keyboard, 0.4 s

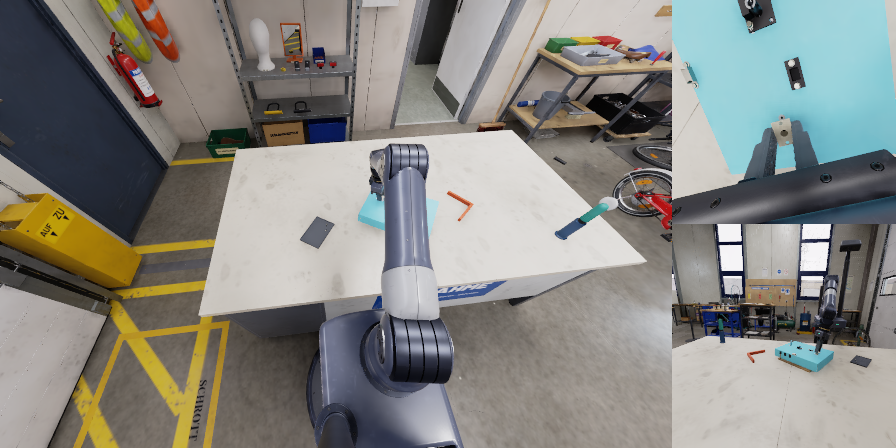R 203 748 701, 18 98 9, -42 16 -89, 20. Base. Head -6 54. Camera 843, 0 81 59, 100 0 0

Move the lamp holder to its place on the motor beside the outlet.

> a2 f2 s1 x5
